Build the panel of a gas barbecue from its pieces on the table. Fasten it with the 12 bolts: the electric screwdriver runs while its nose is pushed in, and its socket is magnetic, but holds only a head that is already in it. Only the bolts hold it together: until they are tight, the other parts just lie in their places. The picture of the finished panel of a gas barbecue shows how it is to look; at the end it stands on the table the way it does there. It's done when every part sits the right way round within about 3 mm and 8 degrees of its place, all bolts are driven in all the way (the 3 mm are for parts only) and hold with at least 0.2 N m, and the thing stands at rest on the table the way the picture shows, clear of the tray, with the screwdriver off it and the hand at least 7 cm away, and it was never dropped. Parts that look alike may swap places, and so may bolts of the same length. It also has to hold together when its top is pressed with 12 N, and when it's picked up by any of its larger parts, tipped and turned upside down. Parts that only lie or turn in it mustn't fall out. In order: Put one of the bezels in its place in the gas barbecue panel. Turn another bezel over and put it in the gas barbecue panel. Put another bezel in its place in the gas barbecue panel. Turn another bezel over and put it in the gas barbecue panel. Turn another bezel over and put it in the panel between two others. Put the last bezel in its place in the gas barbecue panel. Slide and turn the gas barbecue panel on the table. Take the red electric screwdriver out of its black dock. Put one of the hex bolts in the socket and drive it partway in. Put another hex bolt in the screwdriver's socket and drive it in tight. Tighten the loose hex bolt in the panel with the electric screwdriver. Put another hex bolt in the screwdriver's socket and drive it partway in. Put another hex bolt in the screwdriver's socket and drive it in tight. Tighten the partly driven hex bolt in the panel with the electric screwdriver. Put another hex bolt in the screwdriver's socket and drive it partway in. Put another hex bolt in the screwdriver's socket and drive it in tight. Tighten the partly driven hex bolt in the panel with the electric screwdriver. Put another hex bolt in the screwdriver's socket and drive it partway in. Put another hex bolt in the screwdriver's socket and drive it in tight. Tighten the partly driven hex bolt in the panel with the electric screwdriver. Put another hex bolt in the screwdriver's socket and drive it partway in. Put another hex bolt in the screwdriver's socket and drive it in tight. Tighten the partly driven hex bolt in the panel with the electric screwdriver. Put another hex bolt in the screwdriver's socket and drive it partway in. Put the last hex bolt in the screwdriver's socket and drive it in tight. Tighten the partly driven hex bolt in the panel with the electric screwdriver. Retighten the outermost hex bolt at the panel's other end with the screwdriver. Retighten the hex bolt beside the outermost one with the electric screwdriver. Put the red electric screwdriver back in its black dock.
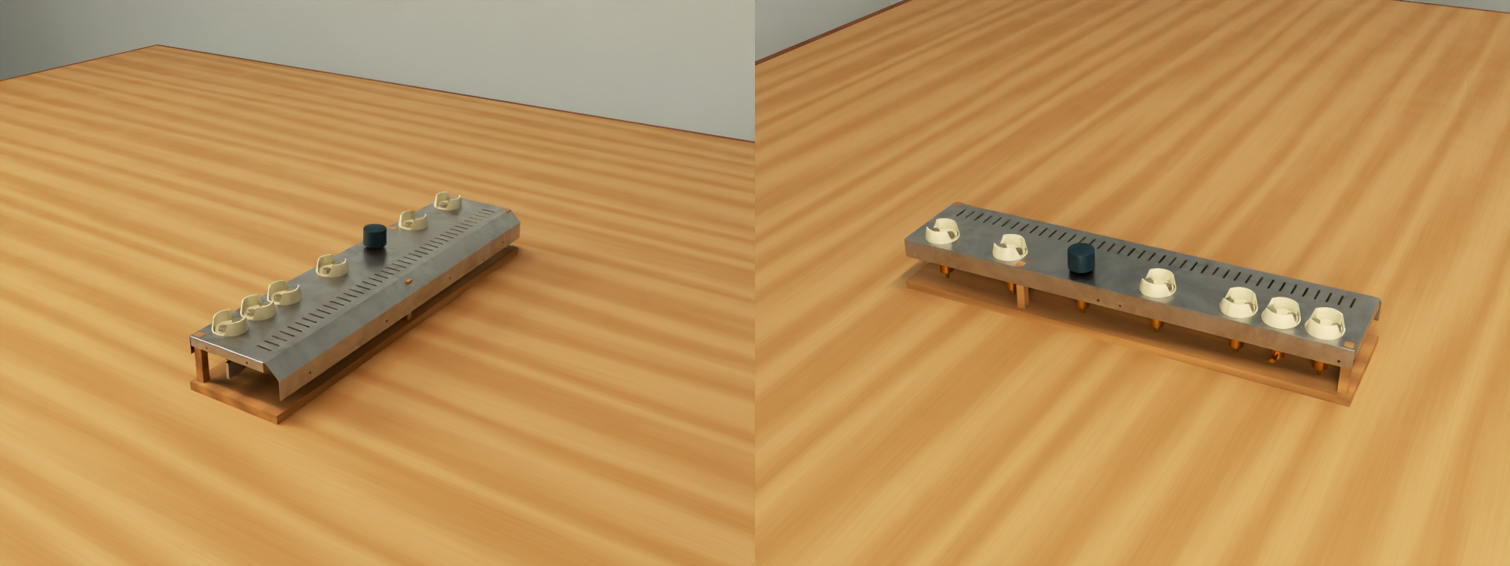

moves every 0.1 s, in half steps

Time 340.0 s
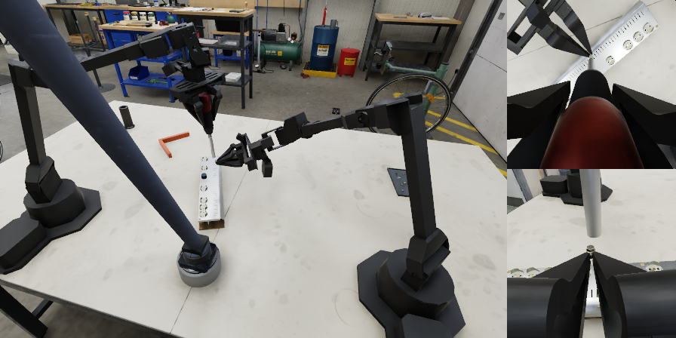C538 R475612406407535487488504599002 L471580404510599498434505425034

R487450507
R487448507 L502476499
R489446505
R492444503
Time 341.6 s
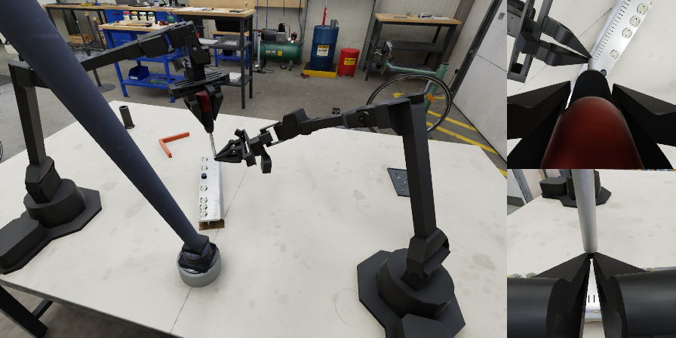C538 R474610407407536487488503599002 L472579404511599499412509453034

R494448505 L494482499505538496500
L496482498504538495500
L498482497504538495500
L500482500504538492500
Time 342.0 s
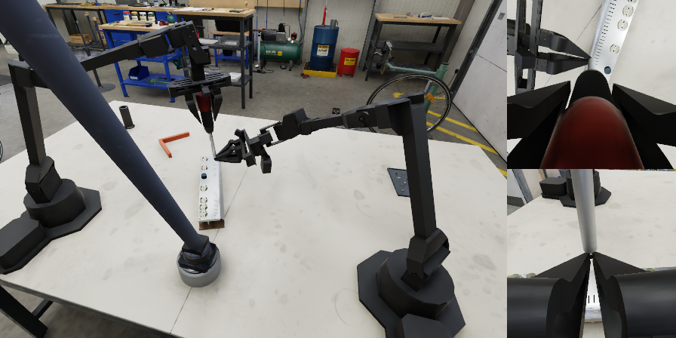C538 R474609407407536487488503599002 L472579404511599499404510473034

L501480502507538493500
L501482504507538493500
R492448503 L497482507508536494500
L495482506509536496500
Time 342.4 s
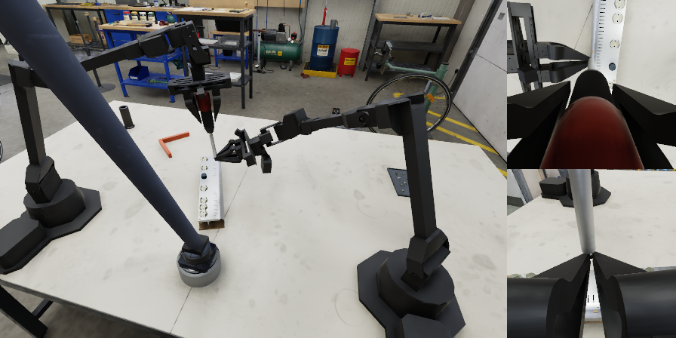C538 R475609407407536488488503599002 L472579404512599498401512496034

L494482505508536497500
L492484503506538498500
R491444501 L496484501505538496500
R491442501
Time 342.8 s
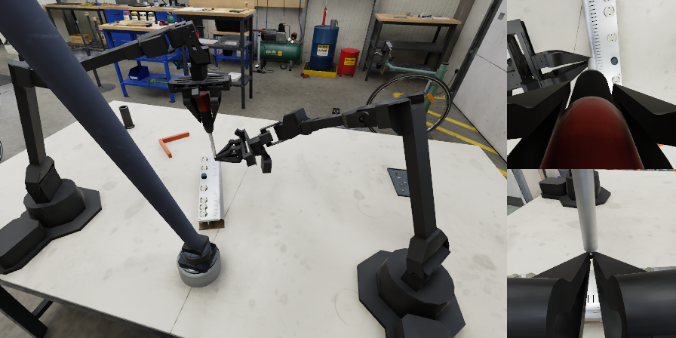C538 R475609407407536488488503599002 L472579404511599499402511518034

R490440503508500511500 L498486501499500496500
R490440503508500511500 L498486501498474497500
L498486501495458496500
L498486501495452496500
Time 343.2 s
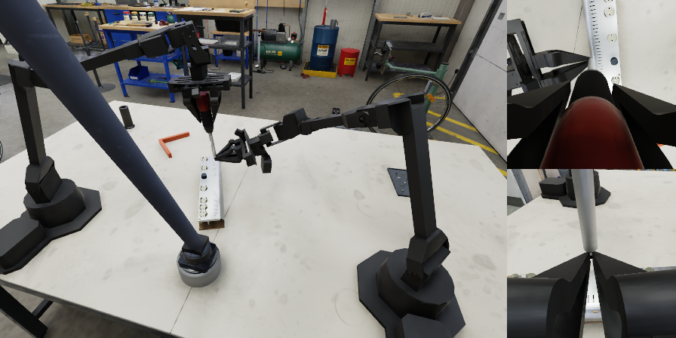C538 R475609407407536488488503599002 L472579404511599499401511511034

L498486501495452496500
L499486498495452496500
L499486498495452496500
L499486498495452496500
